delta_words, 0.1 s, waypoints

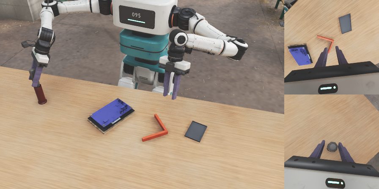R -554 746 1005, -40 89 -24, -52 0 85, 58. L 133 694 840, -7 97 -24, 77 -10 -62, 35. Base. Camera 893, 1 64 77, 100 -1 0

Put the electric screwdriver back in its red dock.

R up 35 ccw 1 L left 1 B500500500
